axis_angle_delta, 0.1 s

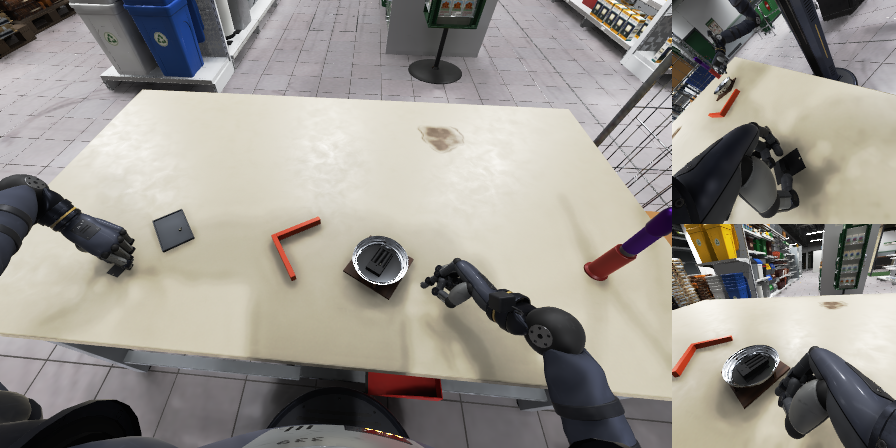R 393 -168 811, 11 68 -73, 99 -7 8, 0, tips 21 44 80, 17 47 124, 6 43 74, -10 40 66, -22 39 59. L 421 541 763, 0 -1 -100, 28 96 -1, 16, tips 17 -25 106, 17 -69 108, 6 -44 74, -9 -41 66, -22 -40 59. Base. Camera 124 5 1360, 60 4 -80, 7 -100 0

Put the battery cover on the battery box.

right position: 0.0 0.0 0.0; thumb: 0.0 0.0 0.0; index: 0.0 0.2 0.1; middle: 0.0 0.0 0.0; little: 0.0 0.0 0.0
left position: 0.0 0.0 -0.4; rotation: -0.79 -0.48 -0.38 0.1; gripper: 1.6; thumb: 0.0 0.0 0.1; index: 0.0 0.0 0.0; middle: 0.0 0.0 0.0; ring: 0.0 0.0 0.0; little: 0.0 0.0 0.0
base: 0.0 0.0 0.0
